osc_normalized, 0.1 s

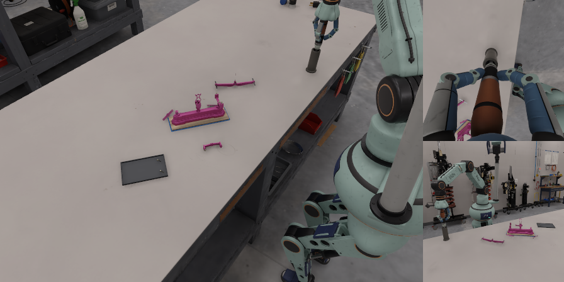R 363 -468 166, 0 -2 -100, -86 50 -1, 22, tips 0 -26 145, 14 7 142, -14 7 142. Base. Camera -13 787 836, 42 -55 -73, -80 -60 -1

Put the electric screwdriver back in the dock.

[-0.003, 0.001, -0.016, 0.000, 0.000, 0.000, 0.90, 0.000, 0.000, 0.000, 0.000, 0.000, 0.000, 0.000, 0.000, 0.000, 0.000, 0.000, 0.000]
